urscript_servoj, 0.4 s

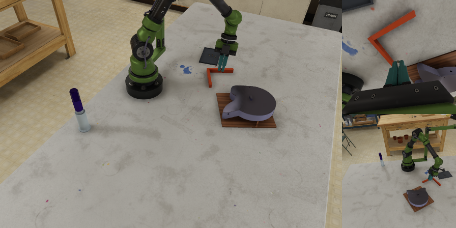R joints -39 25 4 110 -36 68 115, 294 202 79, 1 -30 -96, 99 17 -5, 6. Camera 542 -841 811, -31 64 -70, 90 44 1
servoj([-0.6794, 0.4377, 0.0717, 1.9141, -0.6271, 1.1944, 2.0027])
rq_move(239)

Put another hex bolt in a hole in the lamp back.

servoj([-0.4270, 0.2776, 0.1476, 2.0925, -0.3165, 0.9640, 1.6511])
rq_move(246)
